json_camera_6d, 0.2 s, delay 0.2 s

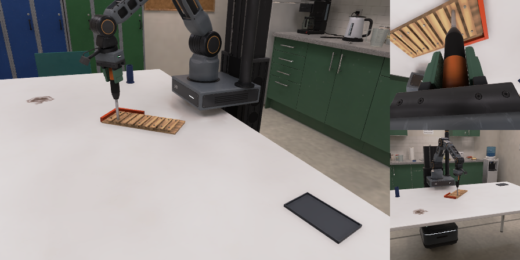R -304 -195 1101, 6 86 51, -87 -20 44, 33. Base. Camera 469, 3 -91 -41
{"arm": {"position": [-0.304, -0.195, 1.101], "rotation": [-0.482, 0.470, -0.740, -0.874, -0.201, 0.442], "gripper": 0.033}, "base": [0.000, 0.000, 0.000]}

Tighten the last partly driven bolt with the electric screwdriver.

{"arm": {"position": [-0.302, -0.195, 1.101], "rotation": [-0.484, 0.471, -0.737, -0.874, -0.225, 0.430], "gripper": 0.000}, "base": [0.000, 0.000, -0.001]}
